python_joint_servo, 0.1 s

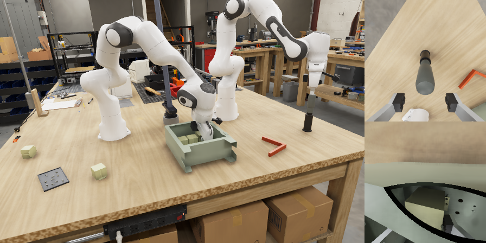R joints 28 30 23 123 6 44 -48, 357 63 62, -37 -1 -93, 93 3 -37, 51. L joints -19 -3 -20 138 -1 45 -174, 431 666 230, 0 0 -100, 70 -71 0, 62. Camera 1413 -332 582, -89 26 -37, 30 95 -5
right.servo_j([0.480, 0.531, 0.405, 2.143, 0.109, 0.763, -0.832])
right.gripper.move(0.051)
left.servo_j([-0.340, -0.054, -0.351, 2.416, -0.024, 0.777, -3.031])
left.gripper.move(0.062)

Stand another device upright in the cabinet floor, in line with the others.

right.servo_j([0.481, 0.540, 0.402, 2.145, 0.105, 0.749, -0.833])
right.gripper.move(0.047)
